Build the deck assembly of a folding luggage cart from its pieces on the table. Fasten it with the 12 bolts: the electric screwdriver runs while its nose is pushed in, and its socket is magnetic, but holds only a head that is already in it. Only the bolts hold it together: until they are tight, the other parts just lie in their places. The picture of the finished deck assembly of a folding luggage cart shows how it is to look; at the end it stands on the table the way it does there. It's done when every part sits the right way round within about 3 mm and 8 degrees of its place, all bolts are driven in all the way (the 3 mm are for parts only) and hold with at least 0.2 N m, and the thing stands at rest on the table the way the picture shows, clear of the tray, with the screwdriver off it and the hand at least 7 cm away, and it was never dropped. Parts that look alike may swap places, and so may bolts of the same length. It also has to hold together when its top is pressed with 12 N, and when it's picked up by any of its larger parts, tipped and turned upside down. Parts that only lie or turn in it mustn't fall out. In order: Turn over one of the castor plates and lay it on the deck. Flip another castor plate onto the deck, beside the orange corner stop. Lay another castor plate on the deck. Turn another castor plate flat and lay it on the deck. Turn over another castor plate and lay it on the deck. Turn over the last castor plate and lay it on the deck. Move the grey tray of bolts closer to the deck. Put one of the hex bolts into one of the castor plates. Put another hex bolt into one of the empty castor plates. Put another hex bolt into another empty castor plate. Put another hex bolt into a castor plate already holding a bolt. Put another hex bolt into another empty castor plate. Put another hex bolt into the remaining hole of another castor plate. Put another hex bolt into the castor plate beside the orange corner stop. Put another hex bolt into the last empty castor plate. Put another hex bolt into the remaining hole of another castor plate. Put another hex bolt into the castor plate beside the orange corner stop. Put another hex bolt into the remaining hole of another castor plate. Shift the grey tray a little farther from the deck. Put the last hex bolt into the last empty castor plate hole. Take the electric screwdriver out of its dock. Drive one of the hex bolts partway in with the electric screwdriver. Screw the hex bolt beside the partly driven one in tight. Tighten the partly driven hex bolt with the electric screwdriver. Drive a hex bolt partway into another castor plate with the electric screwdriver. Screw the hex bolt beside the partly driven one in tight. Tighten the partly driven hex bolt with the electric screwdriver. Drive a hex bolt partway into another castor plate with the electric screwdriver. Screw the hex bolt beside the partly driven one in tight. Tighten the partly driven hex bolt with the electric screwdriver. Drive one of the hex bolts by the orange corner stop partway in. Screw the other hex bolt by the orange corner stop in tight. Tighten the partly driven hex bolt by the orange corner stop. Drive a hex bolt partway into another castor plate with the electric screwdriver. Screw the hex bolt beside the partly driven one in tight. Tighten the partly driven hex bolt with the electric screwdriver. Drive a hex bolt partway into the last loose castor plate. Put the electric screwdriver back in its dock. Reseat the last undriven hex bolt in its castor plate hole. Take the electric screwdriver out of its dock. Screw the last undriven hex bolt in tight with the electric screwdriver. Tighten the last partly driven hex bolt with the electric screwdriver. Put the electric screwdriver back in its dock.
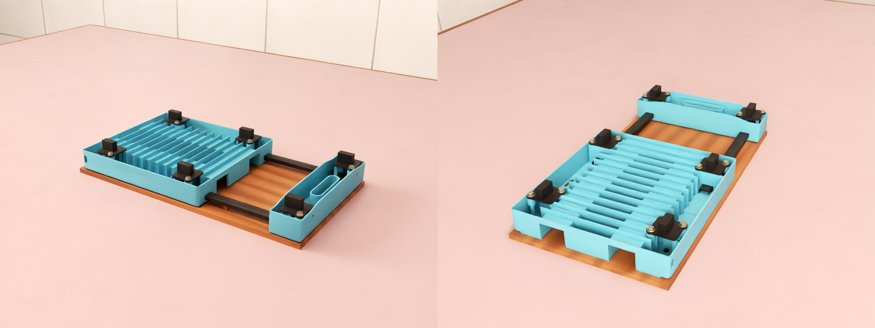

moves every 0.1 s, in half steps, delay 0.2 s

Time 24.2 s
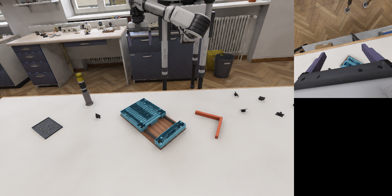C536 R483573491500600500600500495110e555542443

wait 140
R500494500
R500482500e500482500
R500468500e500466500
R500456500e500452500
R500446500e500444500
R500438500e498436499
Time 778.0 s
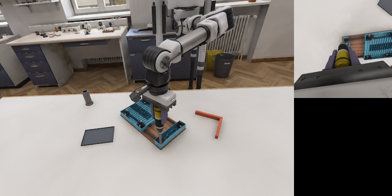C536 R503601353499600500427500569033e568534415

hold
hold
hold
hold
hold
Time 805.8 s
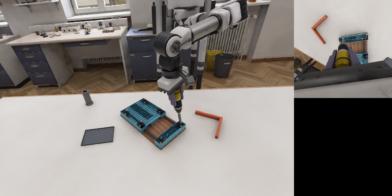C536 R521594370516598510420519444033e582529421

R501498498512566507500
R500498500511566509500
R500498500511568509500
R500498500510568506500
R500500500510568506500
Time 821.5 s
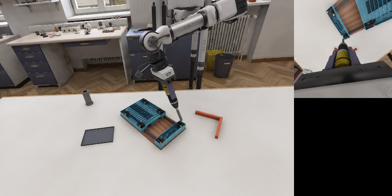C536 R518594381528595491474517595033e583523423

R522496505521562510500
R522498505519562511500
R520500504517556511500
R517500504512548510500
R513500503508536506500
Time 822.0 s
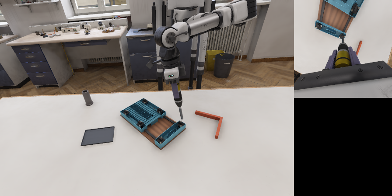C536 R524594382515599497528499596033e594528427

R509498502505522504500
R503498500503512503500
R500498500
hold
hold
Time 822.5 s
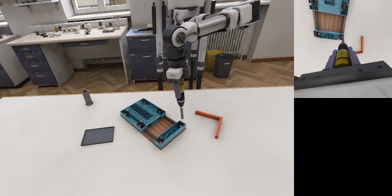C536 R526594382511599499546496589033e598531428

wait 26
R503498500502500501500
R506500500502500504500
R510500498502500510500
R513502497503500513500
R518504497504500517500
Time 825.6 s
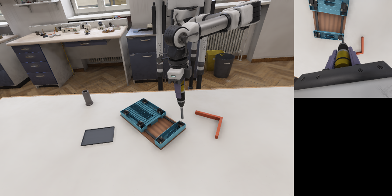C536 R527594382507600500546497589033e600532429

R522508495506500518500
R522510495507500519500
R518512497506500518500
R511512499503500513500
R503512500
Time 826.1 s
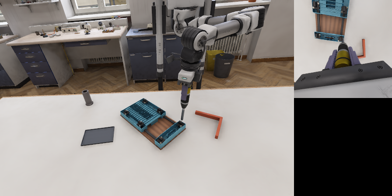C536 R532597381491599505547499589033e609540433

R500508500502500501500
R500506500
hold
hold
hold
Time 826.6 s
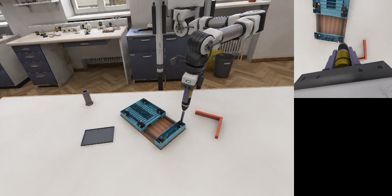C536 R533599381488599506546500589033e610542434

hold
hold
hold
hold
R500502500500496500500
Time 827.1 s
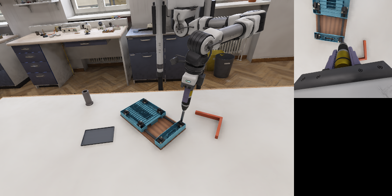C536 R533599381488599506546500589033e610542434

R500502500501480498500
R500500500504460498500
R498500499508436496500
R498500499509418495500
R498500499509408495500
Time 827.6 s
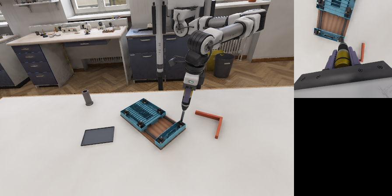C536 R533599381488599506520496598033e610540434

R501500498509406495500
R503498500509414495500
R502498501508426496500
R500498500505454497500
hold
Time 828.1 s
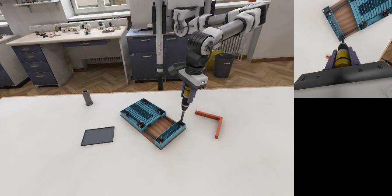C536 R533600381488599505445489583033e609534435

hold
hold
hold
hold
hold
R499500502500500497500
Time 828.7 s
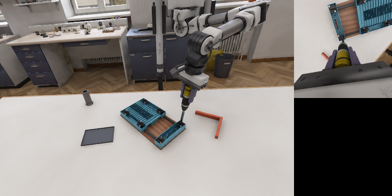C536 R533600381488599505439489578033e609534435

R491500505496500492500
R484500510495500488500
R481500510494500485500
R485500508495500488500
R493502505
R499506502501510498500
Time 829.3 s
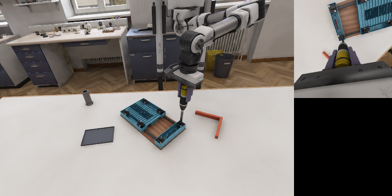C536 R529599382498600500438498578033e604529433

R499508502501534498500
R499510502501558498500
R502510501500578500500
R502510501502590501500
R502508501503594500500
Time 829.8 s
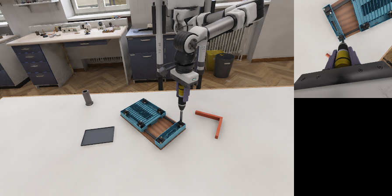C536 R528600383499600500463500593033e604531432

R499508502501590498500
R502508501501580498500
R502506501503560500500
R502508501503532500500
hold
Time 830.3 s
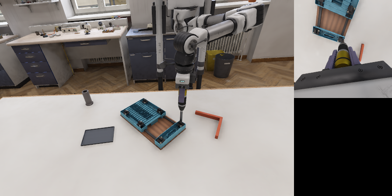C536 R529600383499600500539500592033e605536431

hold
hold
hold
R500508500
hold
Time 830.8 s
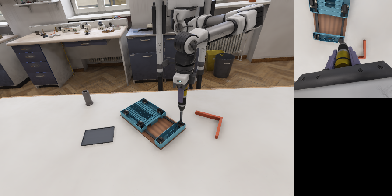C536 R529600383499600501546500589033e605536431

hold
hold
R502508501
hold
hold
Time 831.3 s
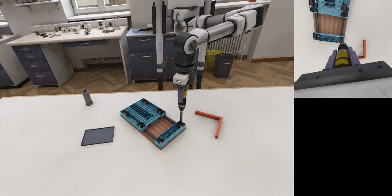C536 R529601383499600501546500589033e605536431

hold
hold
hold
R500508500
hold
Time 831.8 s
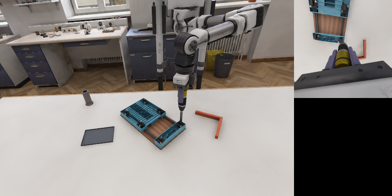C536 R529601383499600501546500589033e605536431

hold
R502508501
hold
hold
hold
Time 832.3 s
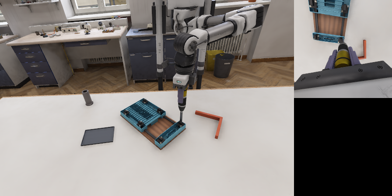C536 R529601383499600501546500589033e605536431

hold
hold
hold
hold
hold
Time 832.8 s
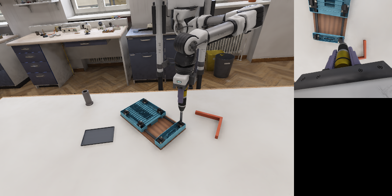C536 R529601383499600501546500589033e605536431

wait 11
R505506504500500503500
R512504507495500509500
R521502512492500516500
R530504517488500524500
R535510521484500528500
R536512522483500530500
R533514520485502527500
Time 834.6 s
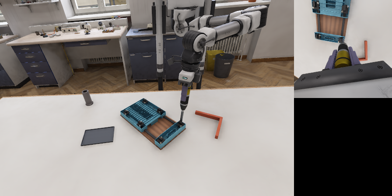C536 R534601386485599492545514588033e620542443

R528514516488500524500
R521512512490500518500
R514508509494500510500
R506500505
R502490501
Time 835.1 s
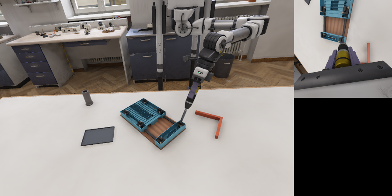C536 R541603390463591479539536585033e632553461

R498476496
R496460489504500495500
R490456481507500488500
R479464469512500479500
R469478459516500472500
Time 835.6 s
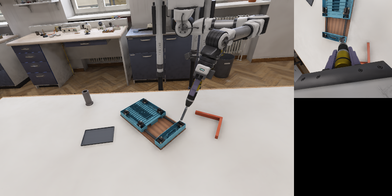C536 R541598389465592481540533585033e630547456

R465486452519500469500
R468492455517500470500
R472498461515500473500
R478500471511500481500
R484500479507500488500
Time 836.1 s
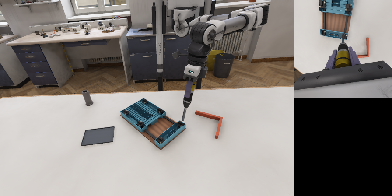C536 R533594378490599496546508589033e608534434

R492500488504500493500
hold
R498498499
hold
hold
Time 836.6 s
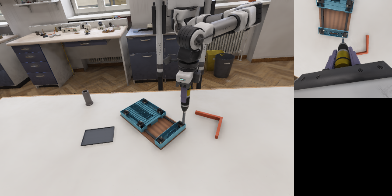C536 R530594374499600501546499589033e601533429

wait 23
R499500502
R496504502
R492510504
R489516507
R488520508
R493516505
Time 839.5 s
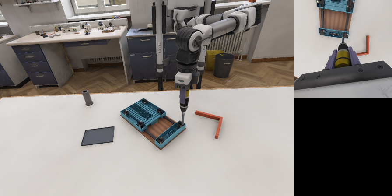C536 R528596375499600501546500589033e601534429

R499510502
R500506500
R500506500
R499508502
R500512500
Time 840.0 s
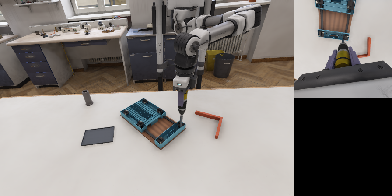C536 R527599376499600501546500589033e601536428

R500510500
hold
R500508500
hold
hold
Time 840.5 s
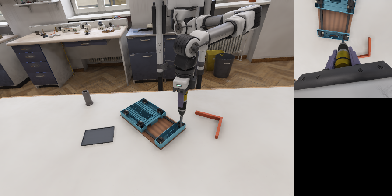C536 R527600376499600501546500589033e601536428

hold
R500508500
hold
hold
hold
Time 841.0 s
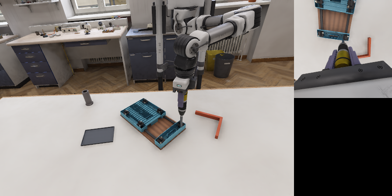C536 R527601375499600501546500589033e601536428

hold
R500508500
hold
hold
hold
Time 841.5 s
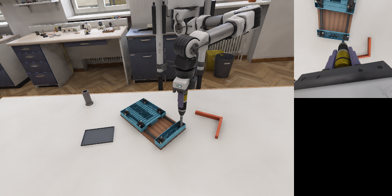C536 R527601375499600501546500589033e601536428

R500508500
hold
hold
hold
R500508500
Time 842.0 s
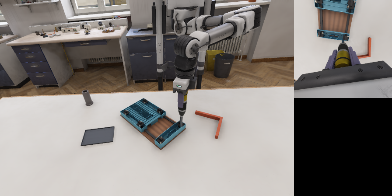C536 R527601375499600501546500589033e601536428

hold
hold
R500508500
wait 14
R499508502500500497500
R492504504496500492500
R481500507496500483500
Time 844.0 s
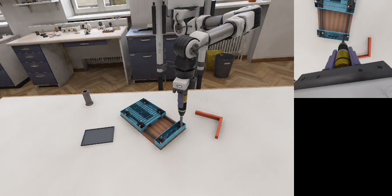C536 R527601376499600501546500589034e601536428

R471504510492500475500
R464508512490500468500
R463512513490500468500
R464514512490502468500
R467514511490502471500
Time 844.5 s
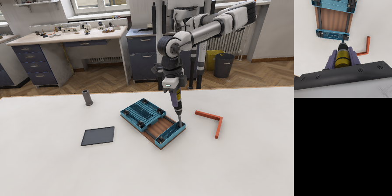C536 R521601378520598494545496589034e586529422

R474512509492500475500
R485508506496498486500
R494502500500498494500
R500490500
R499474504500500500500
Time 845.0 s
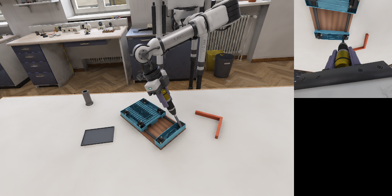C536 R514603380540591487545493589034e572527418

R495454522499502504500
R491446542497502510500
R488456568496502520500
R484472591495502527500e570508519
R483488601494502532500e575534516
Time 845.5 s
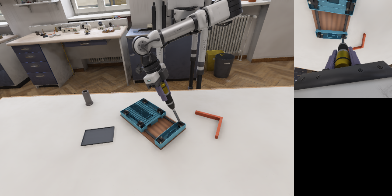C536 R512594386534593485546497589034e578521422

R483498598496502530500
R484508588498504527500
R485510577496502523500
R489510556497502516500
R493506533499502510500
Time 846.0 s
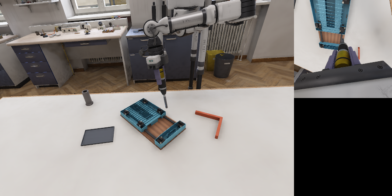C536 R508593411509598481547513587034e594527427

R496504515
hold
hold
hold
hold
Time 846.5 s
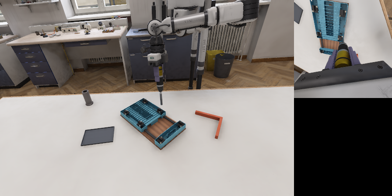C536 R507595417502598480547517587034e596529427

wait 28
R497498500
R493500499501498498500
R487502497504498493500
R481506495506500490500
R478510492507500488500
R476514491506500490500
R484514492505500491500
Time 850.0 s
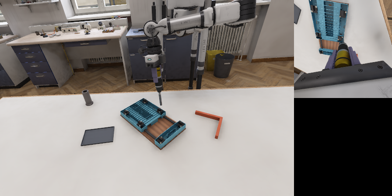C536 R504596416508598484547511588034e588528423

R491512495504500495500
R497508497
R500506500
hold
hold
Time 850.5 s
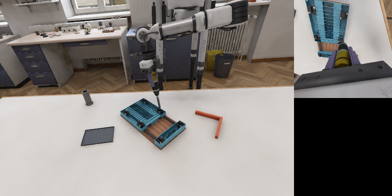C536 R501600414513598487547505588034e583529421

hold
hold
hold
hold
hold
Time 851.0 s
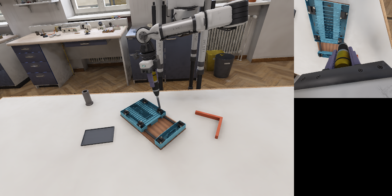C536 R501600414513598487547505588034e583529421

R500502500500496500500
R500502500497480503500
R501502498495460506500
R501500498491436508500
R500498500488418511500
R500500500487410513500
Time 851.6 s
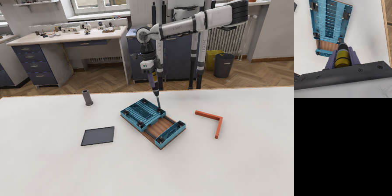C536 R501600414512598487528509596034e583528421

R500498500487408513500e497492500
R500500500488414511500
R500500500489426509500
R500500500493454505500
hold
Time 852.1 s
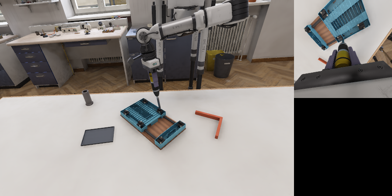C536 R501600414513598486451519585034e582526421

R500500500500498500500
hold
hold
hold
hold
